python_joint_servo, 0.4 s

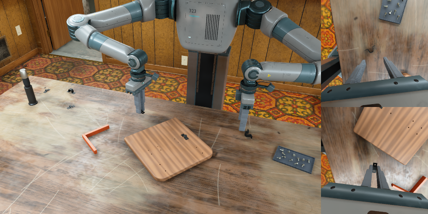R joints 85 45 -103 124 -102 79 5, 481 -204 82, -1 -1 -100, 97 -25 0, 15. L joints 63 56 -79 133 71 -92 -6, 429 258 78, 0 0 -100, 99 14 0, 69. Torso joints 695. Base. Camera 1486 259 857, -77 -28 -57, -33 94 -1
right.servo_j([1.486, 0.790, -1.792, 2.165, -1.783, 1.379, 0.088])
right.gripper.move(0.015)
left.servo_j([1.106, 0.978, -1.373, 2.329, 1.245, -1.599, -0.107])
left.gripper.move(0.069)
torso.move(0.695)
base.move(0.000, 0.000, 0.000)

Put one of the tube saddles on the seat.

right.servo_j([1.472, 0.505, -1.740, 1.939, -1.737, 1.401, 0.340])
right.gripper.move(0.000)
left.servo_j([1.018, 1.094, -1.366, 2.342, 1.187, -1.541, 0.097])
left.gripper.move(0.075)
torso.move(0.693)
